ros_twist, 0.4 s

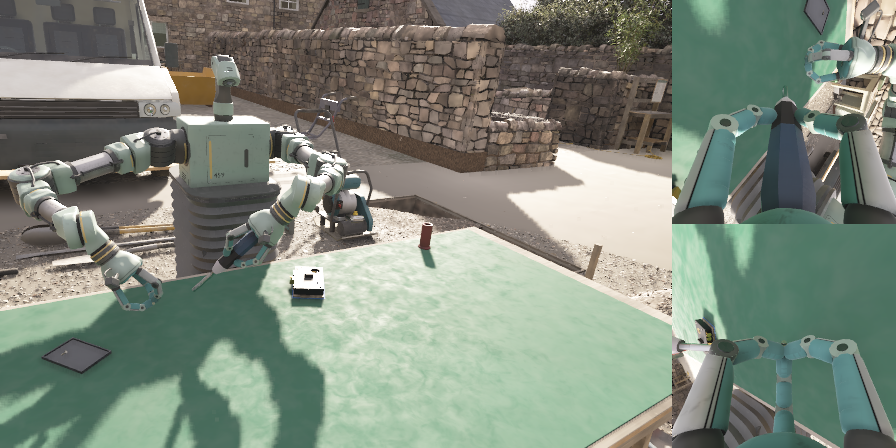R 508 -326 62, 27 56 -78, -61 -53 -59, 0, tips 0 -8 132, 7 4 132, -6 4 131. L 545 -140 171, -30 -64 -71, 16 -77 62, 26, tips 0 22 144, 17 -8 144, -19 -11 144. Base. Camera 1522 -455 650, -80 49 -35, 50 86 7

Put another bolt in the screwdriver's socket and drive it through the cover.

right_twist: {linear: {x: -0.020, y: 0.076, z: -0.030}, angular: {x: -0.23, y: -1.16, z: 1.20}}
right_gripper: {position: 0.000}
right_thumb: {thumb_x: 0.000, thumb_y: 0.000, thumb_z: 0.000}
right_index: {index_x: 0.000, index_y: 0.000, index_z: 0.000}
right_middle: {middle_x: 0.000, middle_y: 0.000, middle_z: 0.000}
left_twist: {linear: {x: 0.000, y: 0.000, z: 0.000}, angular: {x: 0.00, y: 0.00, z: 0.00}}
left_gripper: {position: 0.011}
left_thumb: {thumb_x: 0.000, thumb_y: 0.000, thumb_z: 0.000}
left_index: {index_x: 0.000, index_y: 0.000, index_z: -0.002}
left_middle: {middle_x: 0.000, middle_y: 0.000, middle_z: 0.000}
cmd_vel: {linear: {x: 0.000, y: 0.000}, angular: {z: 0.000}}
